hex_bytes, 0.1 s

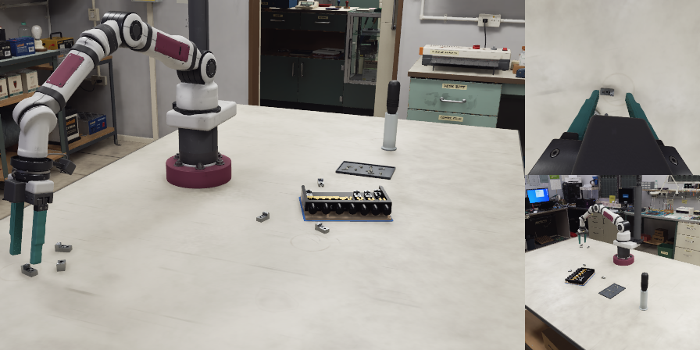R -419 494 977, -12 98 -17, -82 0 58, 50. Camera 532, 0 33 94, 100 -1 0

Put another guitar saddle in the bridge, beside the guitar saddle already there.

7FB800819800800800614
